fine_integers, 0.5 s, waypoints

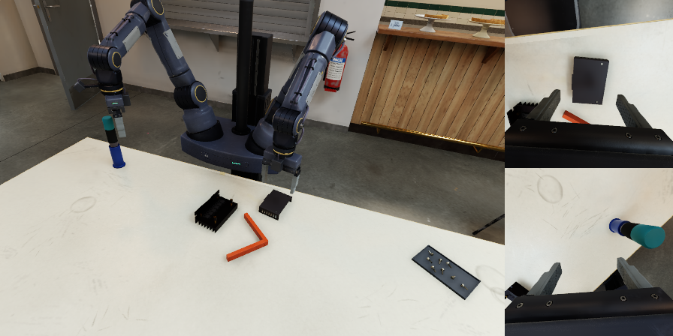R 402 -278 971, 0 -1 -100, -71 -70 0, 92. L 351 276 862, 1 0 -100, 19 98 1, 92. Base. Camera 1065 396 1420, -78 -24 -57, -33 94 6
40243,-27796,97084,28938,-12133,64,9196,35122,27568,86162,2927,31135,67,9236,0,0,0

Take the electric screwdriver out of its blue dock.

40303,-27792,97065,28937,-12133,64,9196,35131,27559,86899,2941,31172,55,9236,0,0,0
